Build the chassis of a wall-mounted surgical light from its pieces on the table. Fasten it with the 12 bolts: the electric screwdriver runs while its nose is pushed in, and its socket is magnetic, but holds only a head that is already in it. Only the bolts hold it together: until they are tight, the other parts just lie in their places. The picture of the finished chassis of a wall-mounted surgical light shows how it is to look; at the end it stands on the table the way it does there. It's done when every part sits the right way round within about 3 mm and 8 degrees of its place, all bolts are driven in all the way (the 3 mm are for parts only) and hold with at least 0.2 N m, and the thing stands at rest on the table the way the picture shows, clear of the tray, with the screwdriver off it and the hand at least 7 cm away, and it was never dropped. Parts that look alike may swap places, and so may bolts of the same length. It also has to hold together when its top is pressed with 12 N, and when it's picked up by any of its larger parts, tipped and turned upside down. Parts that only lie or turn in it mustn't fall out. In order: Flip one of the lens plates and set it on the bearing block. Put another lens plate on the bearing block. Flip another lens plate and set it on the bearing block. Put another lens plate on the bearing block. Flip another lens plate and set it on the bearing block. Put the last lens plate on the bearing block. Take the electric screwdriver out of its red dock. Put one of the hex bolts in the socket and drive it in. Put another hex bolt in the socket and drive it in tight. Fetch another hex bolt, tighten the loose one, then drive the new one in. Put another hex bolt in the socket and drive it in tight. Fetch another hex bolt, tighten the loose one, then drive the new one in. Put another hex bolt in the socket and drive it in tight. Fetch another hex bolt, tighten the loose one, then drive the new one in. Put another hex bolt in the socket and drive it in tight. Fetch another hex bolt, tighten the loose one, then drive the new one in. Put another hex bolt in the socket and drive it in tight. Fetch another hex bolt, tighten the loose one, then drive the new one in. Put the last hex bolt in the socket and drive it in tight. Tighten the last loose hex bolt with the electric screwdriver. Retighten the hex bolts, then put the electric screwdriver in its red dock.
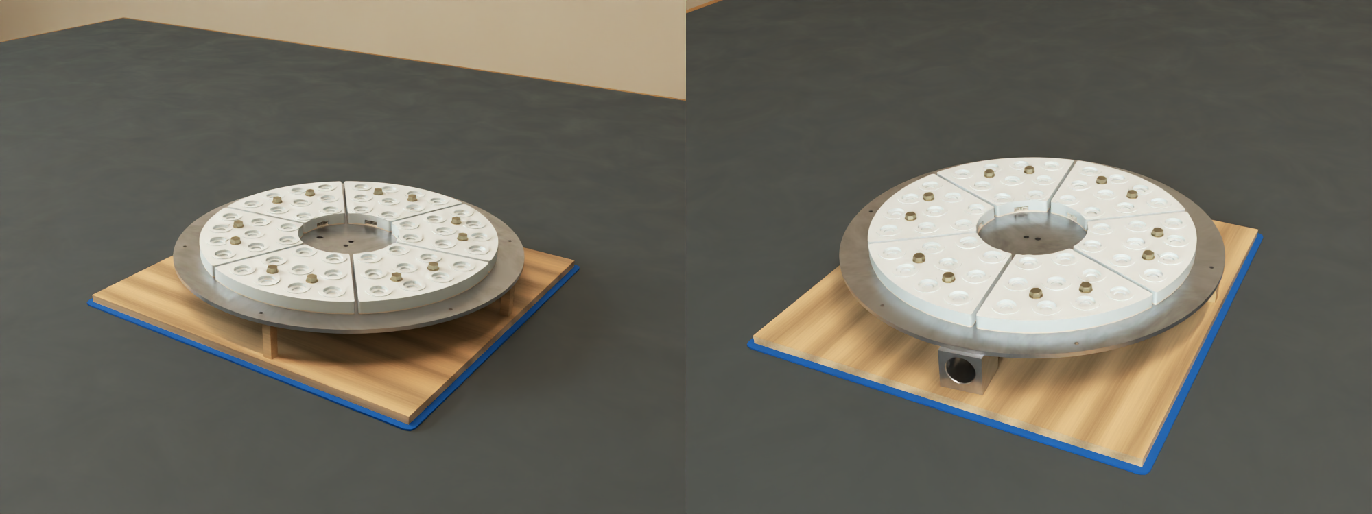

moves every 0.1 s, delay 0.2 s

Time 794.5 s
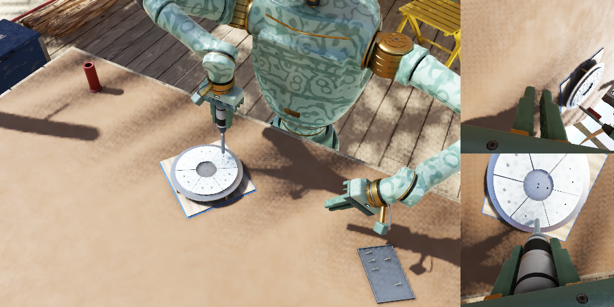C549 R494699453501600500414501551033e448632509 L564725399434571525427432502009e660668423

L511502491509486489500
L511503492508486489500e497493497
L512503492508486489500
L512502491507485489500
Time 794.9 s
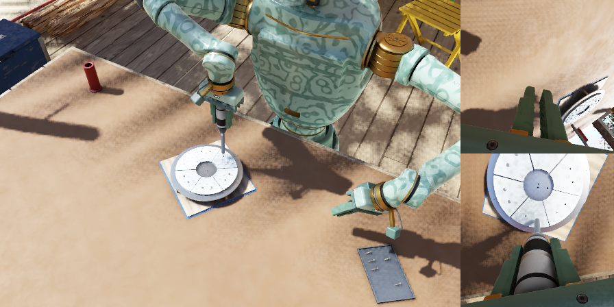C549 R494699453501600500414501551033e448632509 L569727394442578523419446479009e659667422

L512502491506484490500
L511503491505484490500
L511503490505484490500
L511502490505484490500
